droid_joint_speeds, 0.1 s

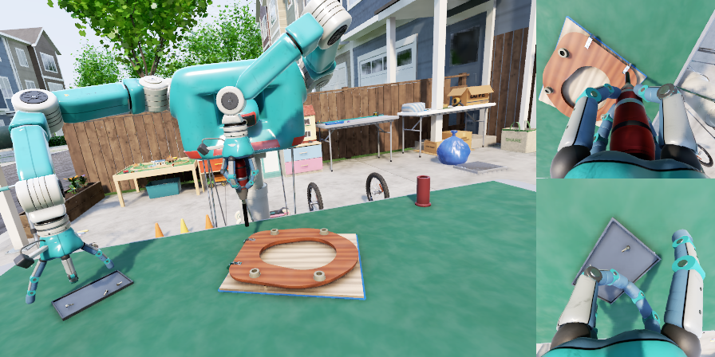R joints 63 71 -95 87 -88 53 -7, 437 -440 47, -1 2 -100, -82 -58 0, 0, tips 0 -5 111, 79 0 120, 0 5 111, -76 0 121. L joints 110 17 -104 102 -76 54 -21, 332 -32 188, -1 -3 -100, -48 -87 3, 28, tips 0 24 122, 17 0 122, 0 -17 122, -24 0 122. Torso joints 492. Base. Camera 1055 -23 382, -96 8 -25, 12 99 -12

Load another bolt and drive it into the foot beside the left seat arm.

[0.00, 0.00, 0.00, 0.00, 0.00, 0.00, 0.00, 1.00, 0.000, 0.000, 0.000, 0.000, 0.000, 0.000, 0.000, 0.000, 0.000, 0.000, 0.000, 0.000, 0.00, 0.00, 0.00, 0.00, 0.00, 0.00, 0.00, 0.90, 0.000, 0.000, 0.000, 0.000, 0.000, 0.000, 0.000, 0.000, 0.000, 0.000, 0.000, 0.000, 0.000, 0.000, 0.000, 0.00]
